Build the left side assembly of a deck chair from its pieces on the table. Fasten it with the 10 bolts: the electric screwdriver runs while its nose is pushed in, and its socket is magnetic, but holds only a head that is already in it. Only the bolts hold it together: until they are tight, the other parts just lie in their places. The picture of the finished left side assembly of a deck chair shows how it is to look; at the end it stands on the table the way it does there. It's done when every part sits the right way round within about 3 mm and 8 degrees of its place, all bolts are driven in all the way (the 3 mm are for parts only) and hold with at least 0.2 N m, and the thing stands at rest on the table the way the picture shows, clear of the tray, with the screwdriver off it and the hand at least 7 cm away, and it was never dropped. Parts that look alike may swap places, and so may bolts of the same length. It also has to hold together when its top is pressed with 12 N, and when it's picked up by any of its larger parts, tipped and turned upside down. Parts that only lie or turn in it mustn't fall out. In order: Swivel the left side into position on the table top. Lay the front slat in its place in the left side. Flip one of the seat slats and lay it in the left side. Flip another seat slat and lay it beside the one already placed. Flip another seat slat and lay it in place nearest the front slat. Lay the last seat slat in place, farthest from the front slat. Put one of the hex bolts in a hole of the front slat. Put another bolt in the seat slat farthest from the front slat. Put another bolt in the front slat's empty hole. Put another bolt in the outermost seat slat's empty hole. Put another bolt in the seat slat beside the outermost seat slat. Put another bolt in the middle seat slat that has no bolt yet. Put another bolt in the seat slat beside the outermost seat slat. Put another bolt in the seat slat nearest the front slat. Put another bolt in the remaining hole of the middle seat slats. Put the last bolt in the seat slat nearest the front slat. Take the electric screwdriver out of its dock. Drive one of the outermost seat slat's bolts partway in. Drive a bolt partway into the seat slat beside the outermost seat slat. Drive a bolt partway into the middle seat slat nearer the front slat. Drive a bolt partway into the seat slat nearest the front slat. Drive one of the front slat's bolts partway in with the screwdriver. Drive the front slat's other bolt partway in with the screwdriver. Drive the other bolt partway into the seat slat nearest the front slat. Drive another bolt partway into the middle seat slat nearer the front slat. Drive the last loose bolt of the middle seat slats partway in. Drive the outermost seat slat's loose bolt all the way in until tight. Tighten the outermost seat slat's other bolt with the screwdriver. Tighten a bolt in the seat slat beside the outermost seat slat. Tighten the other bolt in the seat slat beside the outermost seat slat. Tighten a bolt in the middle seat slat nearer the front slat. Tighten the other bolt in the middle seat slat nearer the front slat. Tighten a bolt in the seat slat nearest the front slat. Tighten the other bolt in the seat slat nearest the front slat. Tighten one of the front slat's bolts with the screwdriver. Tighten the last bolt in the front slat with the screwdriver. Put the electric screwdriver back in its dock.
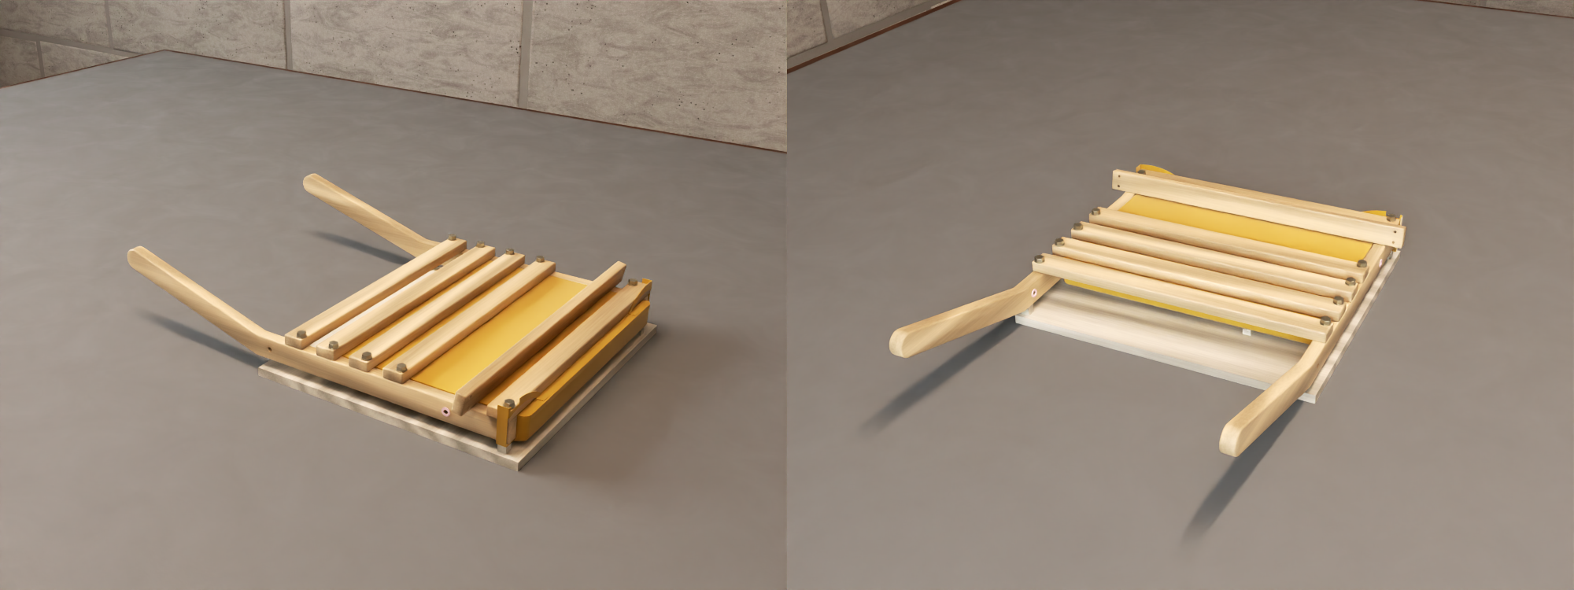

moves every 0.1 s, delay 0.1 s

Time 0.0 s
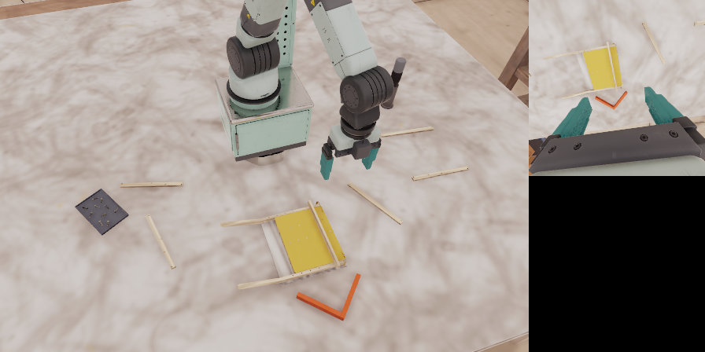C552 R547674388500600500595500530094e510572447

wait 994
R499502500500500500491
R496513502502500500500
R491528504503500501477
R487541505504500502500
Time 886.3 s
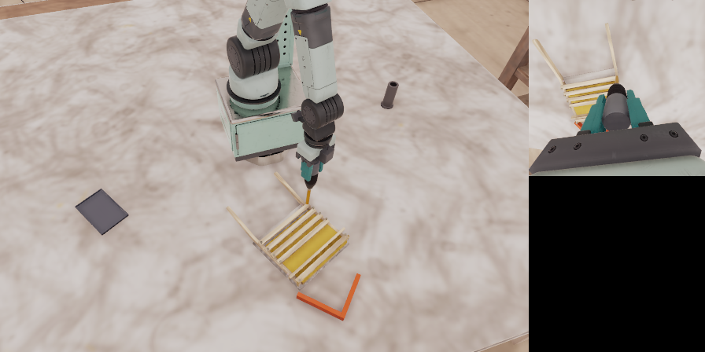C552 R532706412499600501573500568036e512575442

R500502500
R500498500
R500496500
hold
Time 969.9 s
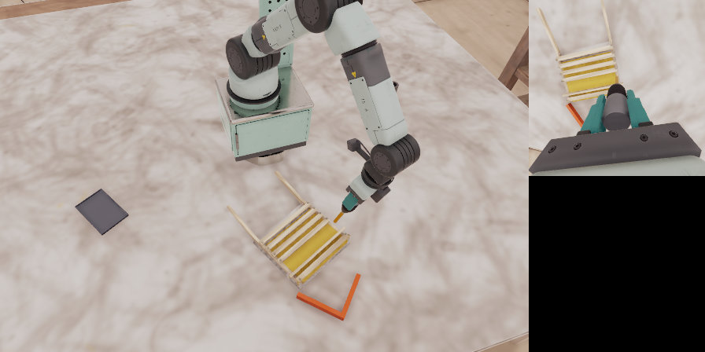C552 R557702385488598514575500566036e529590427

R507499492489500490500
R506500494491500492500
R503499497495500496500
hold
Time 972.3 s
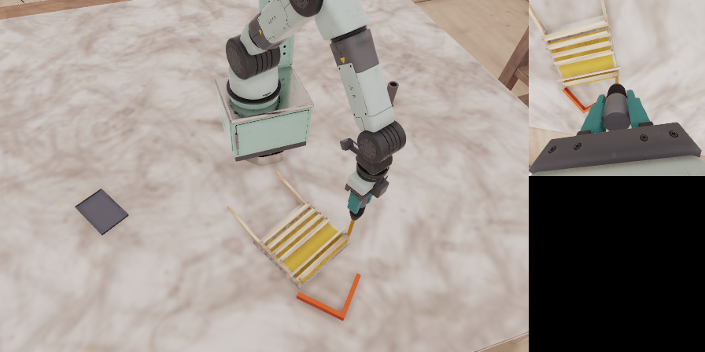C552 R559702383499600501575500567036e526586430

hold
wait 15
R499500501
R498502502
R497503504
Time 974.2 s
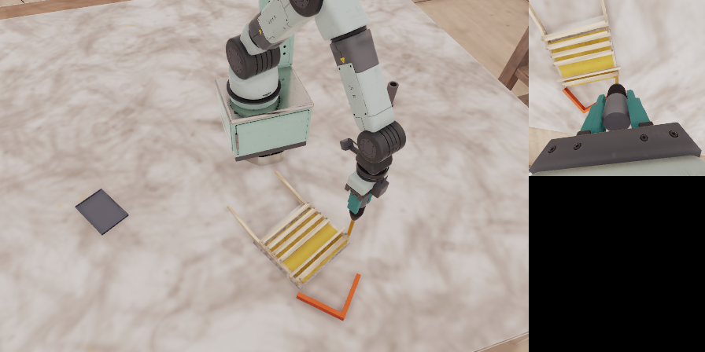C552 R559702383499600501575500567036e526586430

R497503505
R498503504
R499503502
R500503500
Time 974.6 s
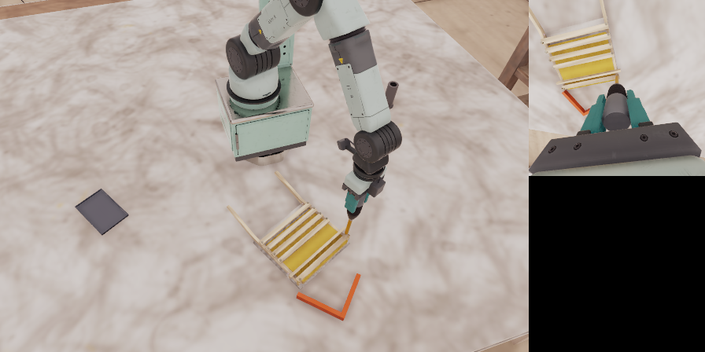C552 R558704385499600501575500567036e526586430

R501502499
R501501500
R500501500
R500502500
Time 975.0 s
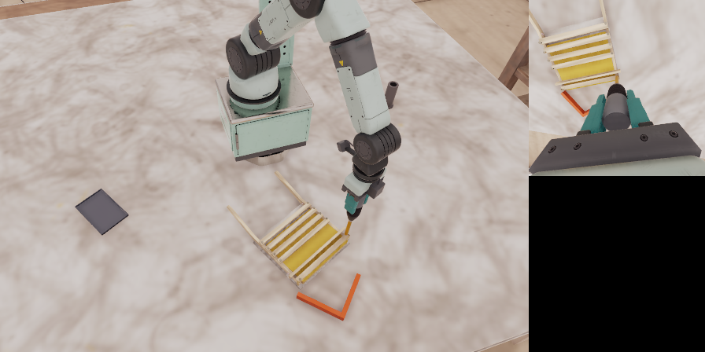C552 R558705385499600501575500567036e526587429

R500503500
R500504500
hold
R500502500
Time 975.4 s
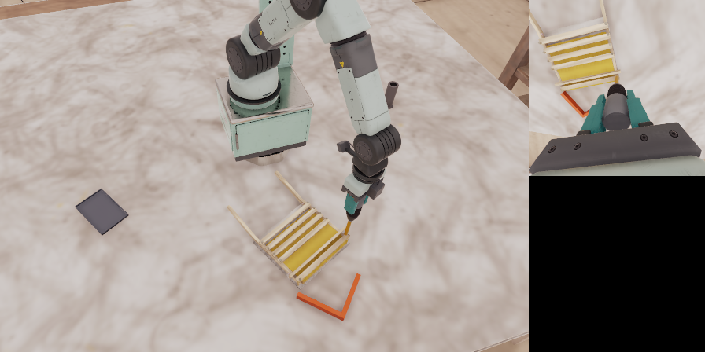C552 R558706385499600501575500567036e526587429

R500499500
R500498500
R500499500
hold
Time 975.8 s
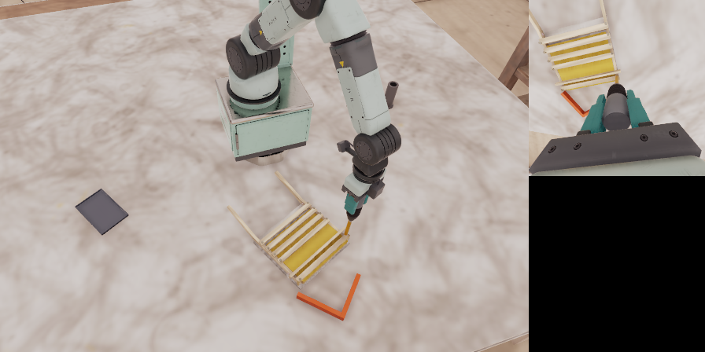C552 R558706385499600501575500567036e526587429

hold
hold
hold
hold
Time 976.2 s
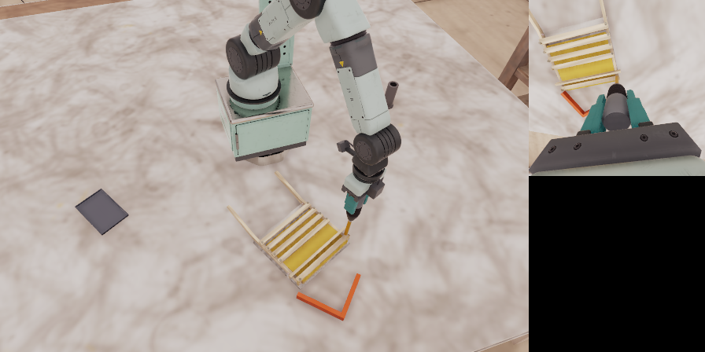C552 R558706385499600501575500567036e526587429

hold
hold
hold
hold
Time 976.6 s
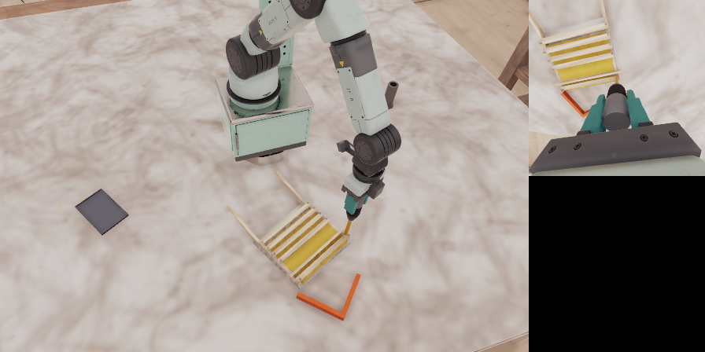C552 R558706385499600501575500567036e526587429

R500502500
R501506500
R500507500
hold
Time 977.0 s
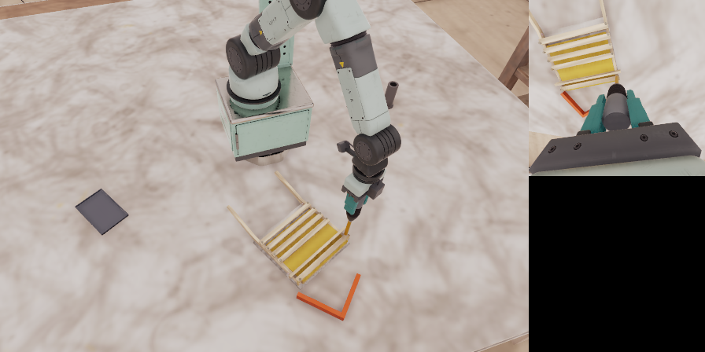C552 R558706385499600501575500567036e526588429

R499501500
R499497501
R499497501
hold
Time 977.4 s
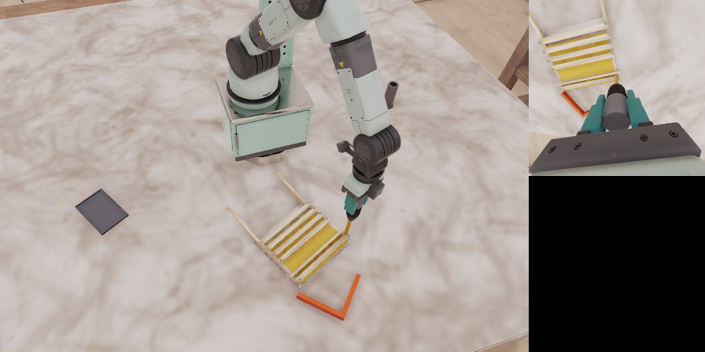C552 R558706385499600501575500567036e526587429

R500502500
R500506500
R500507500
hold
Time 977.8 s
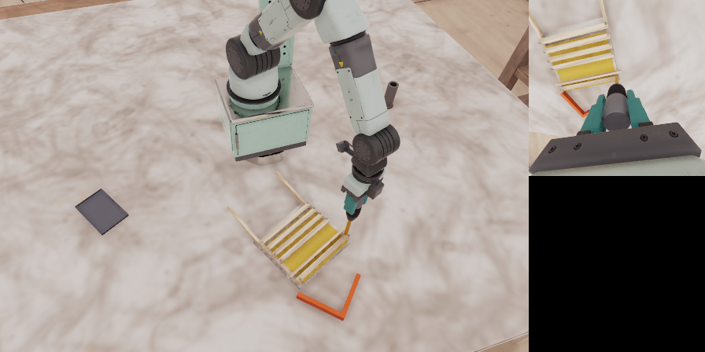C552 R558706385499600501575500567036e526587429

R500501500
R500496501
R500496501
hold
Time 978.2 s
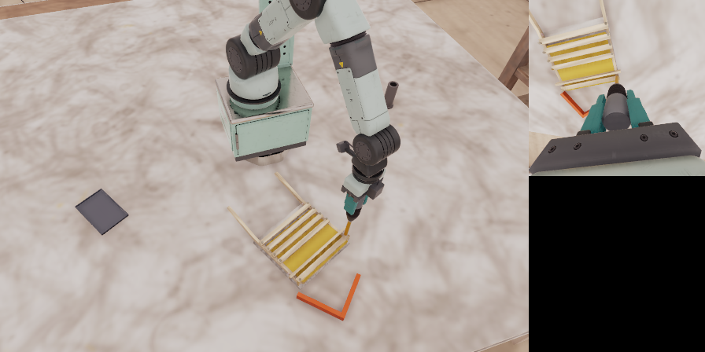C552 R558706385499600501575500567036e526587429

R500501499
R500505499
R500507500
hold
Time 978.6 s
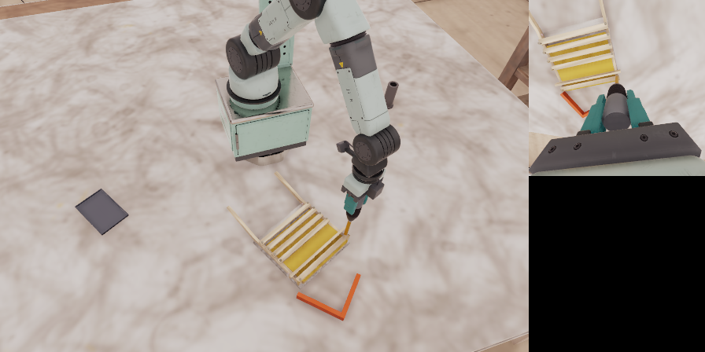C552 R558707385499600502575499567036e526588429

R500500500
R500495500
R500496500
hold
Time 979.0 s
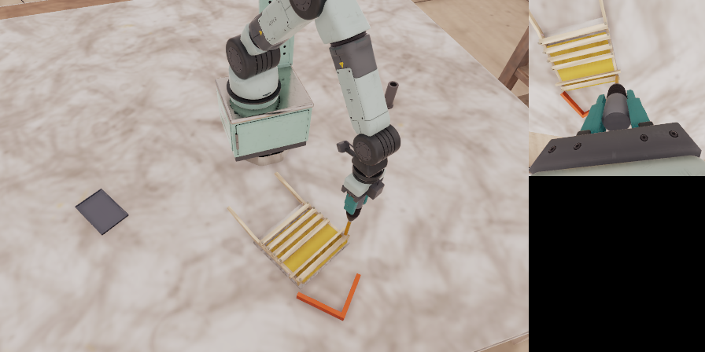C552 R558706385499600501575500567036e526587429

R500497500
hold
hold
hold
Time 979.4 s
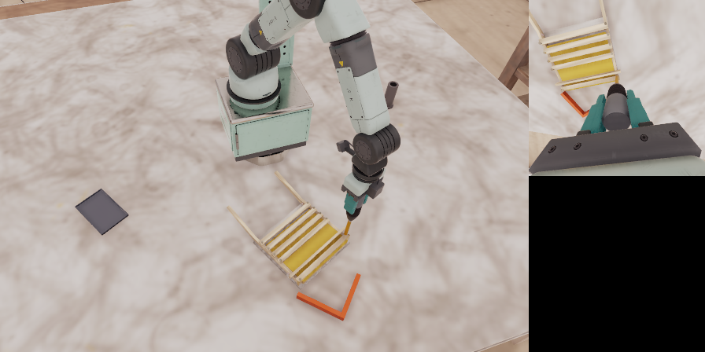C552 R558706385499600501575500567036e526587429

hold
hold
hold
hold
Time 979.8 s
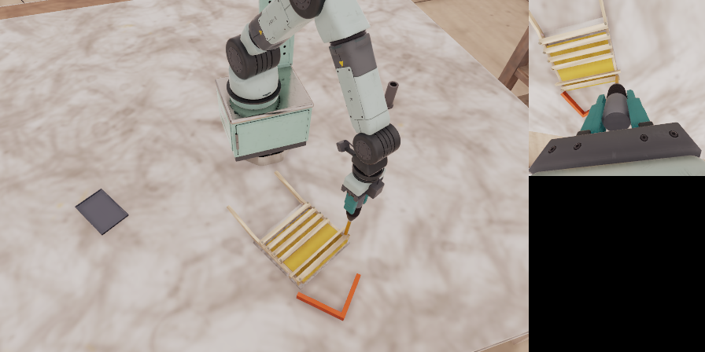C552 R558706385499600501575500567036e526587429

R500500500
R501504500
R501507501
hold
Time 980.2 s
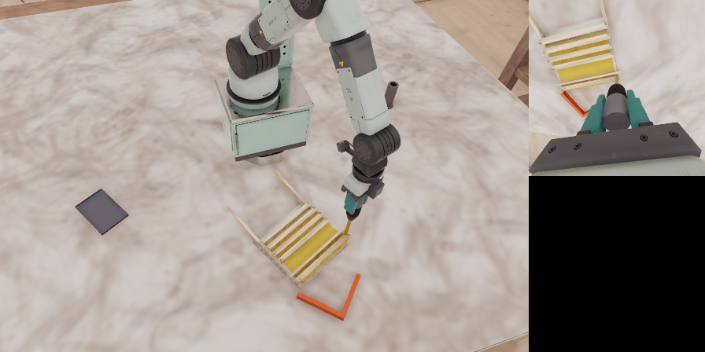C552 R558706385499600501575500566036e527588429

R500503501
R500499500
R499496500
hold
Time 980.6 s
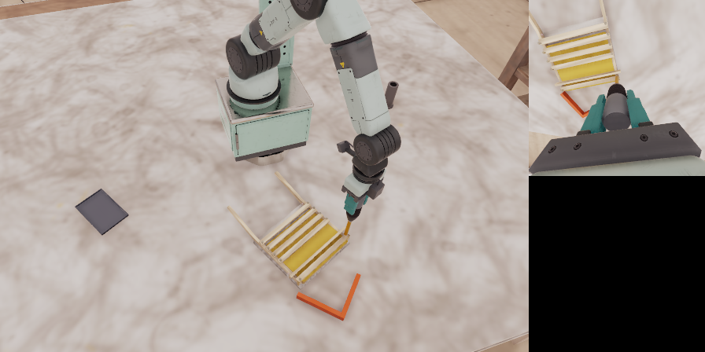C552 R558706385499600501575500567036e526587429

R500499501
R500503501
R500507501
hold
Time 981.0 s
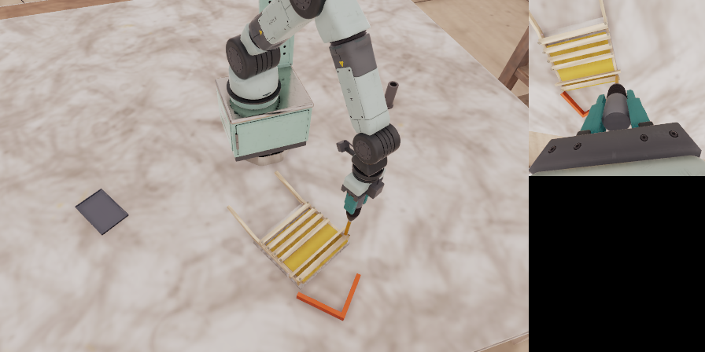C552 R558707385499600501575500567036e526587429

R500503500
R500498500
R500495500
hold
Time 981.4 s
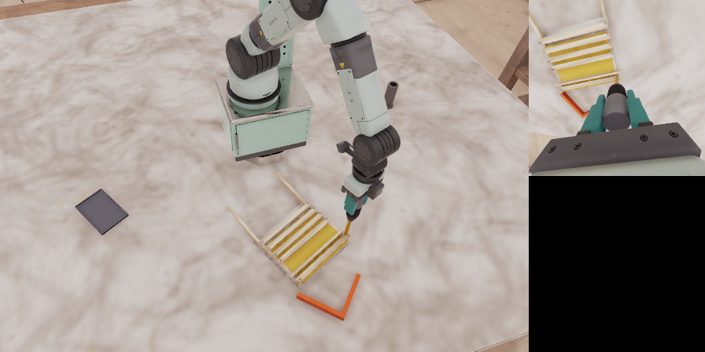C552 R558706385499600501575500567036e526587429

R500499500
R500503500
R500506500
hold
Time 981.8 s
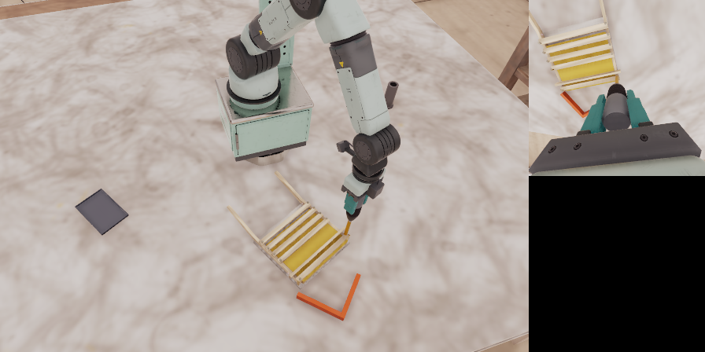C552 R558706385499600501575500567036e526587429

R500502501
R500498500
R499495500
hold
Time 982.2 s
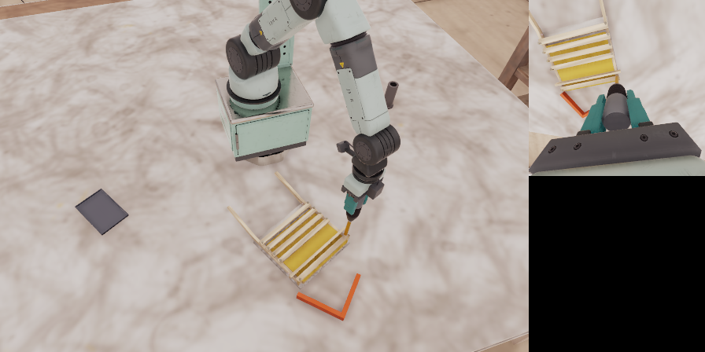C552 R558706385499600501575500567036e526587429

R500498500
R501503500
R501506500
R500506500
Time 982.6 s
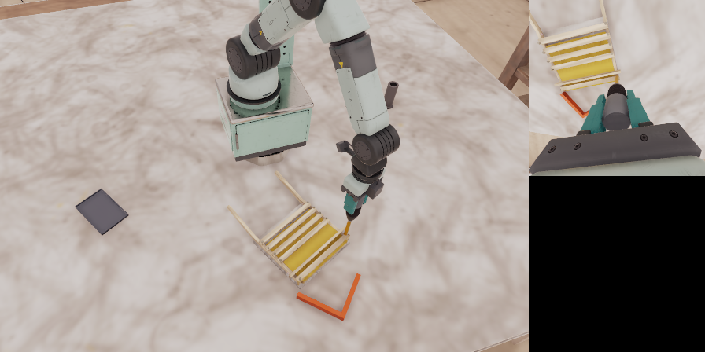C552 R558707385499600501575500566036e527588429

R500503500
R500498500
R500495500
hold
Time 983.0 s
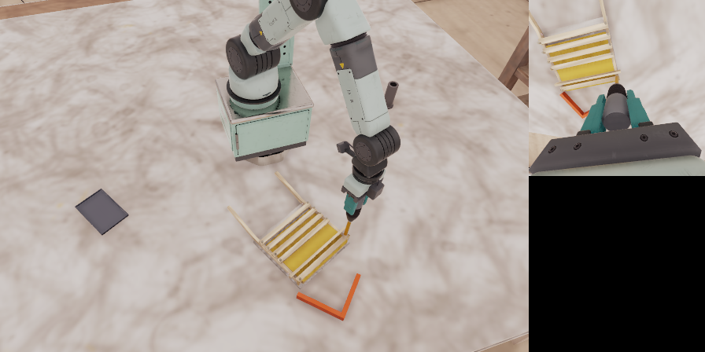C552 R558706385499600501575500567036e526587429

R500499500
R500503500
R500506501
R500506501
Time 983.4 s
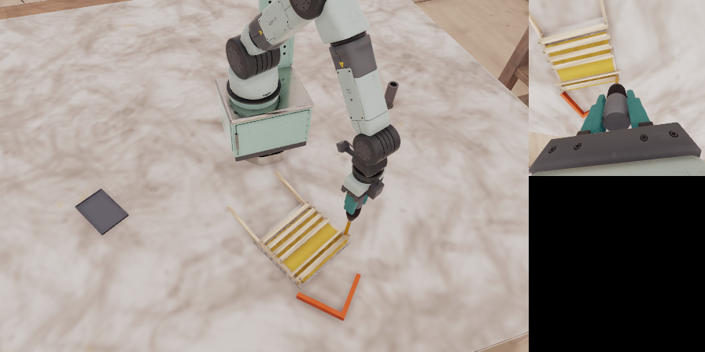C552 R558707385499600501575500567036e526588429

R500503500
R500498500
R499496499
hold
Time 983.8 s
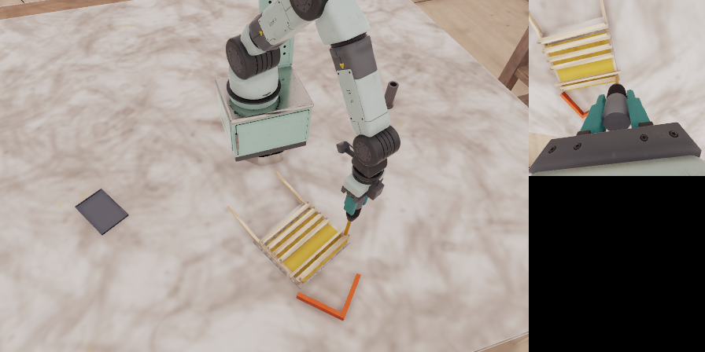C552 R558706385499600501575500567036e526587429

R500499500
hold
hold
hold
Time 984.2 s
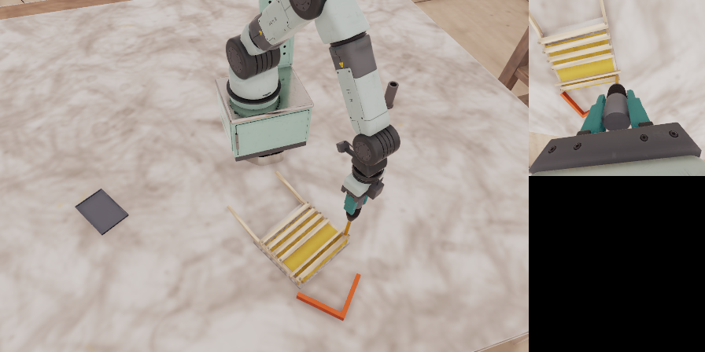C552 R558706385499600501575500567036e526587429

hold
hold
hold
hold
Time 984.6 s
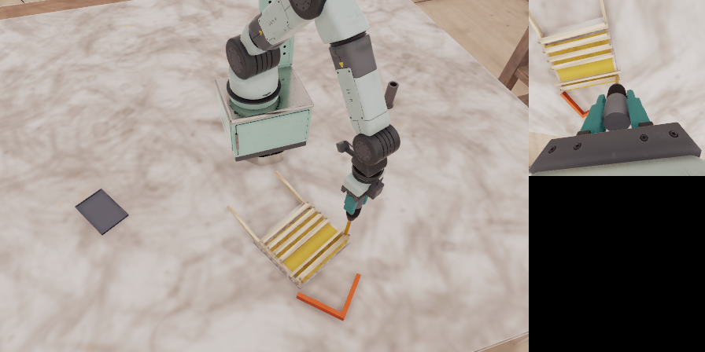C552 R558706385499600501575500567036e526587429

hold
hold
hold
hold
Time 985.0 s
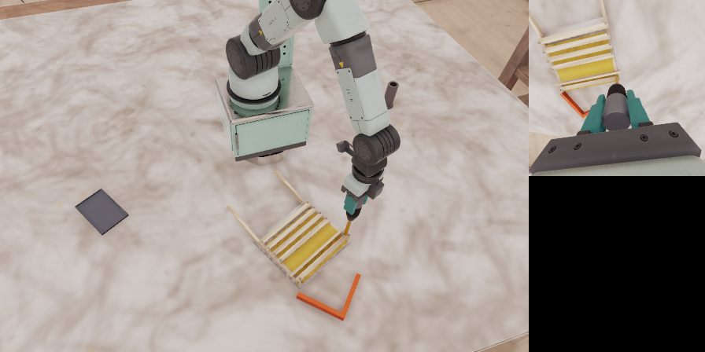C552 R558706385499600501575500567036e526587429

hold
hold
hold
hold
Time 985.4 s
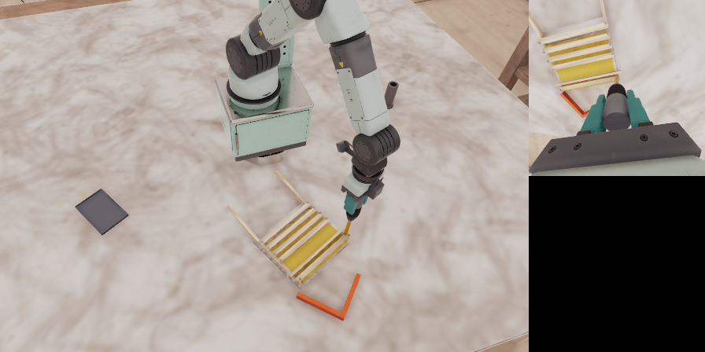C552 R558706385499600501575500567036e526587429

hold
hold
hold
hold
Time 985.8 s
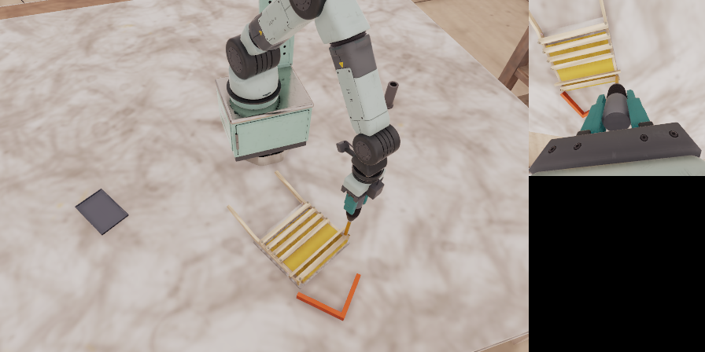C552 R558706385499600501575500567036e526587429

hold
hold
hold
hold
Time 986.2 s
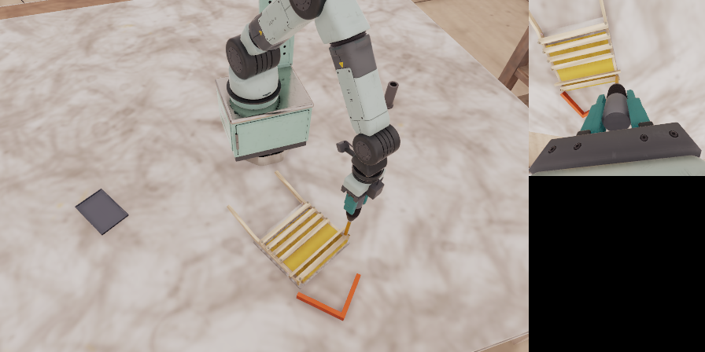C552 R558706385499600501575500567036e526587429

hold
hold
hold
hold
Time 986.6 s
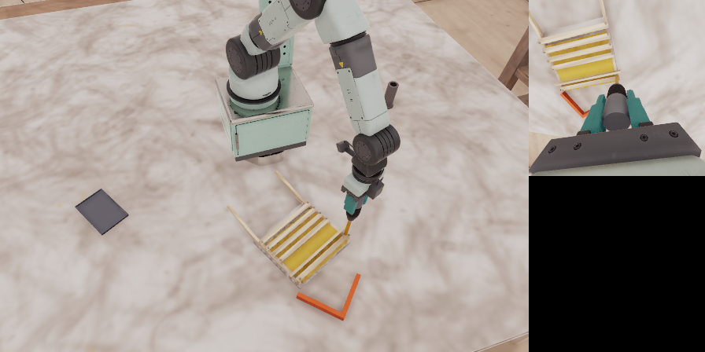C552 R558706385499600501575500567036e526587429

hold
hold
hold
hold
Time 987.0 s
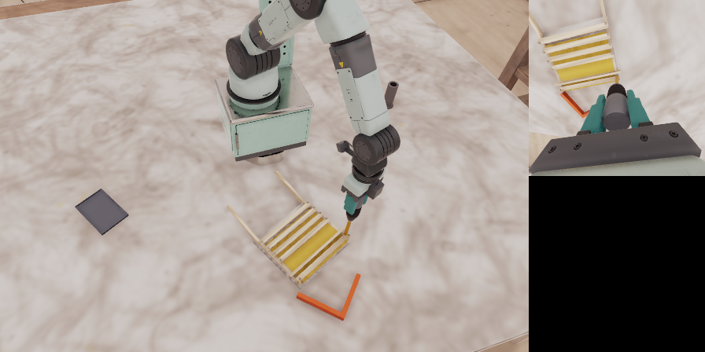C552 R558706385499600501575500567036e526587429

hold
hold
hold
hold
